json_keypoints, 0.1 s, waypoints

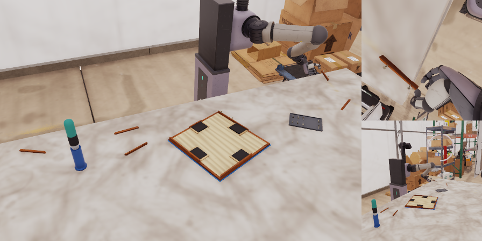R 486 -235 7, 89 -46 -2, 0 5 -100, 11, tips 15 23 90, 14 56 91, 6 37 62, -8 34 55. Base. Camera -861 -1488 914, 28 74 -61, 94 -35 0
{"arm": {"points": [379.3, -179.1, 10.3, 485.7, -235.3, 22.9, 485.6, -233.9, -8.0], "thumb": [14.8, 22.7, 90.5], "index": [14.4, 56.0, 91.2], "middle": [5.7, 36.6, 62.5], "ring": [-8.3, 34.0, 55.1]}, "base": [0.0, 0.0, 0.000]}

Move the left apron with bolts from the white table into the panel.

{"arm": {"points": [390.7, -180.5, 88.2, 489.2, -237.2, 46.6, 476.6, -230.0, 18.7], "thumb": [14.8, 22.6, 91.0], "index": [14.6, 55.8, 91.2], "middle": [5.7, 36.6, 62.6], "ring": [-8.1, 33.6, 54.4]}, "base": [-0.1, 0.0, 0.000]}
